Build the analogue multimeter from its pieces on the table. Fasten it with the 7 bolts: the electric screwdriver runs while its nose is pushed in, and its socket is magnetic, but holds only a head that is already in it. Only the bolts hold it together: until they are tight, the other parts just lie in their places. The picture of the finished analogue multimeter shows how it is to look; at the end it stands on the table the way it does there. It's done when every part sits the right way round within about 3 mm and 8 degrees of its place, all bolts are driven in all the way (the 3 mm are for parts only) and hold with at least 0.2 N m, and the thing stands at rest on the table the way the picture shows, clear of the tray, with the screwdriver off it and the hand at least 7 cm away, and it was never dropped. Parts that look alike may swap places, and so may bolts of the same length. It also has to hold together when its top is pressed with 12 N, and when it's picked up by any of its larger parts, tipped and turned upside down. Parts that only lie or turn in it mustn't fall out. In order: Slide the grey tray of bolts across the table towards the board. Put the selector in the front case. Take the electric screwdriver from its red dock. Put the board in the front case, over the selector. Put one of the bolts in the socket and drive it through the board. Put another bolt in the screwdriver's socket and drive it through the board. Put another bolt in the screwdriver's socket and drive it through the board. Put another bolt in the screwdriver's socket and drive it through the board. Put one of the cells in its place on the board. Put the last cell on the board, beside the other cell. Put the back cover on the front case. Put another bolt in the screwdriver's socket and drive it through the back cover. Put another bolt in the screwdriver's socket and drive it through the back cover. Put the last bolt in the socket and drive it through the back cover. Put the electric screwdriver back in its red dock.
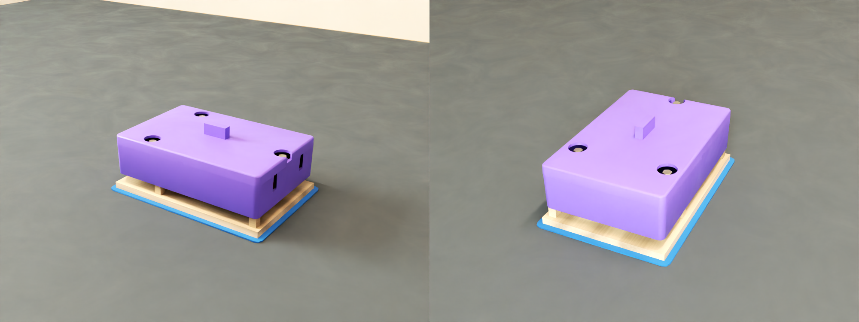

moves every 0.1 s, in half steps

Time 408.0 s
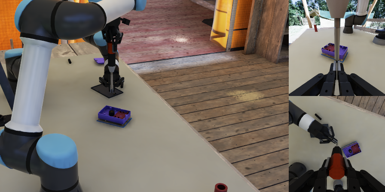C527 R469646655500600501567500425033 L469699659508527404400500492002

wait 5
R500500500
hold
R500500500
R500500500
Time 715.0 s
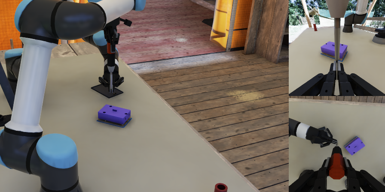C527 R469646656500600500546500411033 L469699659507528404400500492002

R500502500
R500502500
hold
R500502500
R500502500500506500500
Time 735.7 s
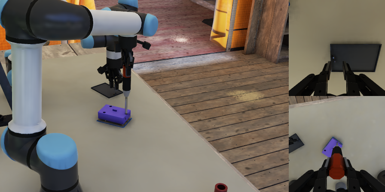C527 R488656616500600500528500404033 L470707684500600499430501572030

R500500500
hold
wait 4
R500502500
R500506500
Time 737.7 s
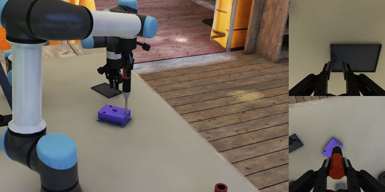C527 R488658616501600500528500404033 L470708684500600499430501572030

L500512500
L500510500
L500512500
L502512501
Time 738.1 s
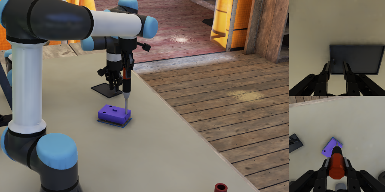C527 R488658616501600500528500404033 L470710684500600499430501572030

R498508499 L502510501
L500510500
L499508497
L501506498
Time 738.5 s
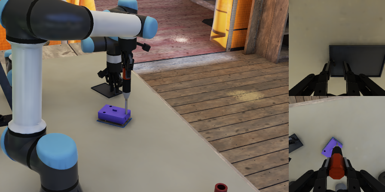C527 R488659616501600500528500404033 L470712684500600499430501572030

R500508500 L500504500
L497502503
L494500504
L494500504
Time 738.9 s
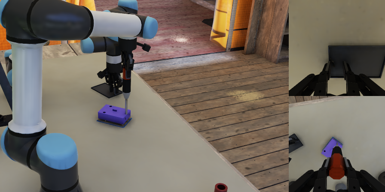C527 R488659616501600500528500404033 L470713684500600499430501572030

L493500501
L491500500
R500508500 L493500501
L492502503
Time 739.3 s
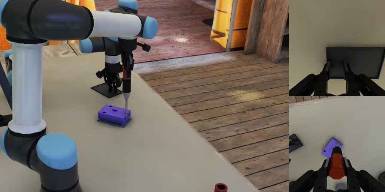C527 R488659616501600500528500404033 L468713685500600499430501572030

L492502503
L492500503
R498508499 L492500503
L490500507
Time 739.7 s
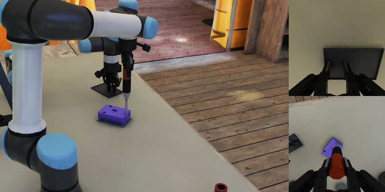C527 R488659616501600500528500404033 L467713685500600499430501572030

L491500509
L492498507
L492498507
R500508500 L492500507
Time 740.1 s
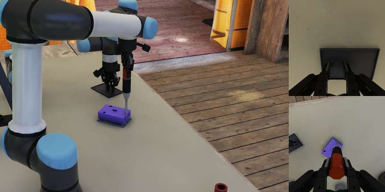C527 R488659616501600500528500404033 L465713687500600499430501572030

L492502507
L493500506
L497500503
hold
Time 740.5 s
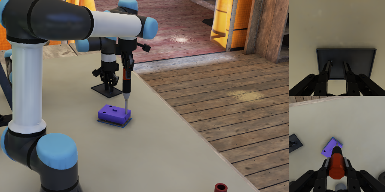C527 R488659616501600500528500404033 L463713688500600499430501572030

hold
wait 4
R498506499500498500500
R498506499500492500500
R499484497500488500500
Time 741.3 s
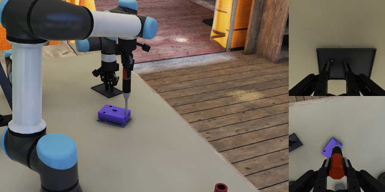C527 R488659616501600500531500405033 L464713688500600499430501572030

R499440497
R498420499
R500442500
R500476500
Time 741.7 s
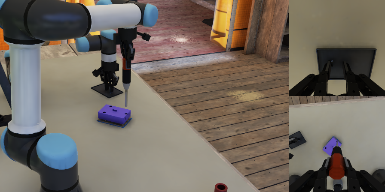C527 R488647616501600500534500406033 L464713688500600499430501572030

hold
hold
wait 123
L503500499
L504498500
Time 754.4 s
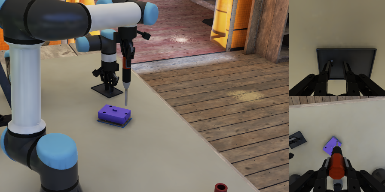C527 R488646616501600500534500406033 L464713688500600499430501572030

L507500503
L507500508
L507500508
L506500507
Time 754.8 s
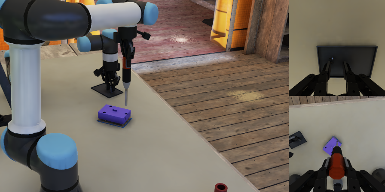C527 R488646616501600500534500406033 L465713689500600499430501572030

hold
L498500504
L496498505
L495498506
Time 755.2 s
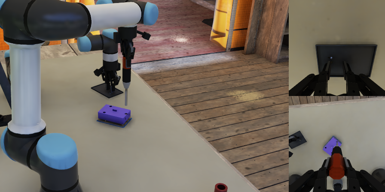C527 R488646616501600500534500406033 L465713690500600499430501572030

L493500506
L491502505
L492502507
L492502507
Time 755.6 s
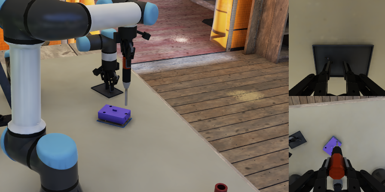C527 R488646616501600500534500406033 L464713692500600499430501572030

L493500506
L496500505
L496500505
hold
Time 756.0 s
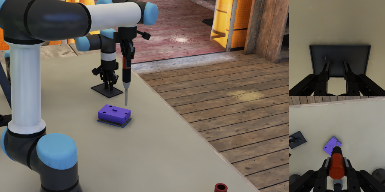C527 R488646616501600500534500406033 L462713693500600499430501572030

hold
L502498501
L503496499
L501492498
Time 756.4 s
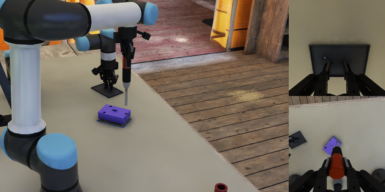C527 R488646616501600500534500406033 L462713693500600499430501572030

L501486498
L501484498500506500500
L501488498500520500500
L502494496500530500480
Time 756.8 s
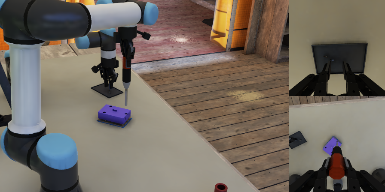C527 R488646616501600500534500406033 L463710692500600499435501576030

L502496495500536500500
L503496493500538500500
L504496491501538498500
L504496491499538497500
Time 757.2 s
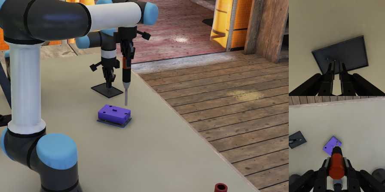C527 R488646616501600500534500406033 L463709691501600500459501591010

L504496491498536499500
L504498491500536500500
L504498491500538500500
L504498491498538499500
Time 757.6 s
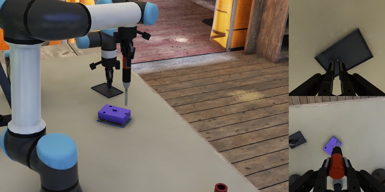C527 R488646616501600500534500406033 L464708689501600499486501599010

L504498491499538497500
L504500491501538498500
L506500492501536498500
L506498492500536500500
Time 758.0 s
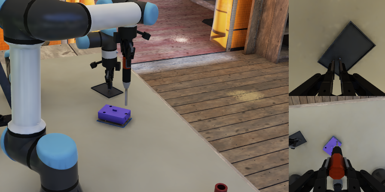C527 R488646616501600500534500406033 L465708687502600498514501599010

L505498489500538500500
L502498490499538497500
L502498490499538497500
L504498491501536498500
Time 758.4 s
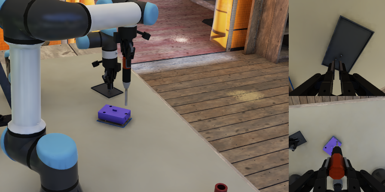C527 R488646616501600500534500406033 L466708685502600498542501591010

L504500491500538500500
L504500491500536500500
L503500493501532498500
L502500495501526498500
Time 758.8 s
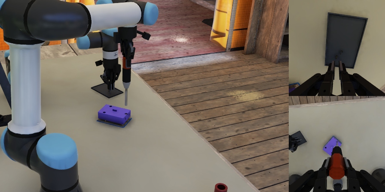C527 R488646616501600500534500406033 L467708683502600498564500577010

L502500496500518500500
L503500497500510500500
hold
L500500500
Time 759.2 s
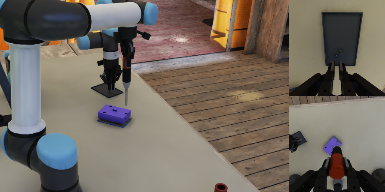C527 R488646616501600500534500406033 L467708682502600498571500570010

hold
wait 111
L500504500
L498508499500502500500
L498512499
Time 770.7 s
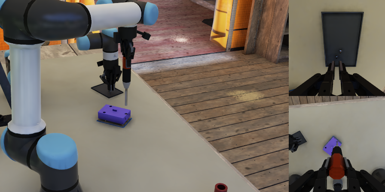C527 R488646616501600500534500406033 L467709682502600498572500570010

L498512499500502500500
L500512500500504500500
L501510498
L501510498500502500500
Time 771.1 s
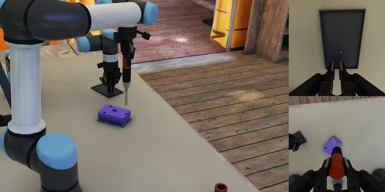C527 R488646616501600500534500406033 L467711682502600498573500568010

L500512500
L500510500
L500506500
L501504498
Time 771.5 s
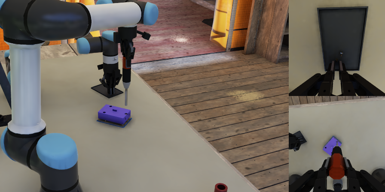C527 R488646616501600500534500406033 L467713682502600497573500568010

L498504499
L498504499
hold
L500504500
L500500500
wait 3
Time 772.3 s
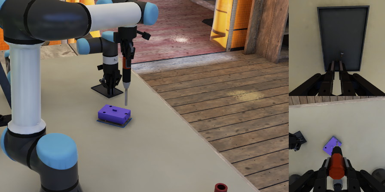C527 R488646616501600500534500406033 L467714682502600497573500568010

hold
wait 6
L500500500500500500490
hold
hold
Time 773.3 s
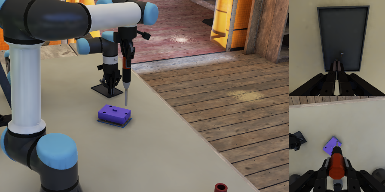C527 R488646616501600500534500406033 L467714682502600497573500568002

hold
hold
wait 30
R498488505 L500492500
R493474515500498500500 L500482500
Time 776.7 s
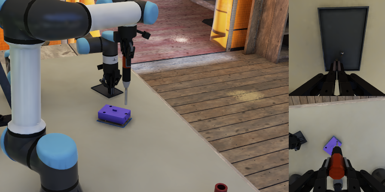C527 R488645616501600500534500406033 L467713682502600498573500568002

R483466538 L502478501494492499500
R471470564500496500500 L502482501487478501500
R463478582500496500500 L501486498484470502500
R461484592502496501500 L501486498481468503500
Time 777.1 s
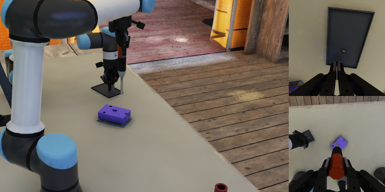C527 R481639631501600500536499407033 L467709682503599489561507579001

R462492595502496501500 L501488498480468504500
R464494596502496501500 L500488496480468504500
R466498586502496501500 L500488496480468506500
R470500572502496501500 L499486497481468507500
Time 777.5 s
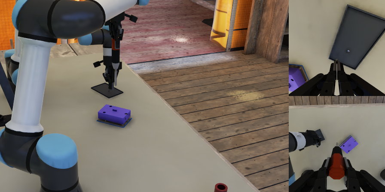C527 R474639650501600500539500408033 L467706681504597476540521589001

R480508550 L501486498481468507500
R490512528502498501500 L502486496481468509500
R495510511 L501488494480470511500
L501490494480470511500
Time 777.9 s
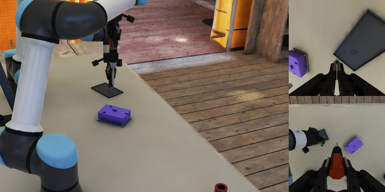C527 R471641656500600501541501409033 L467703680504593463516536592001

L501490494482470512500
L500490491481470513500
L500490491481470513500
L502492490480472515500
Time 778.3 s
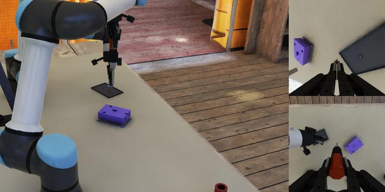C527 R471641655500600501541501409033 L467701678505587452491549587001

L502492490480472515500
L501494487479472517500
L502496486481472518500
L501498487480474520500
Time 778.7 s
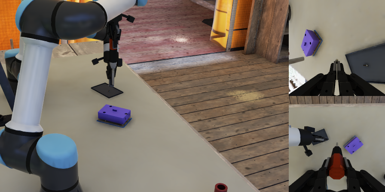C527 R471641655500600501541501409033 L468700675506580441467558575001

L501500487480474520500
L502500486480474520500
L502500486480476520500
L503500488479476521500
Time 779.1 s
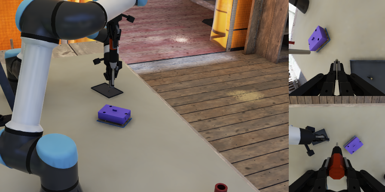C527 R471641655500600501541501409033 L468700672506572431445561558001

L503500488479476521500
L501500487479478523500
L499502487480480524500
L499500487480480524500
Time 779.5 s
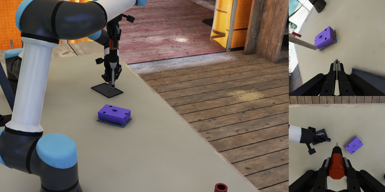C527 R471641655500600501541501409033 L468700670507562422427556538001

L501500487480480524500
L501500487480480526500
L502500486479482528500
L502500486479484528500
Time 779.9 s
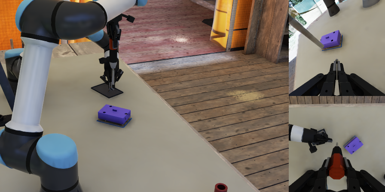C527 R471641655500600501541501409033 L469700667507551414412544519001

L499500487481484529500
L499498487481484529500
L501498487481486527500
L501500487479486528500
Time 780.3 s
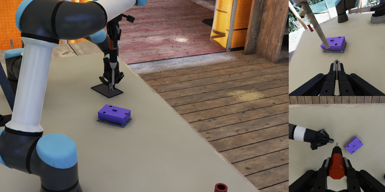C527 R471641655500600501541501409033 L469700664507540409404526503001

L501498487479488528500
L501498487480490530500
L500498489481492527500
L500500491484492521500
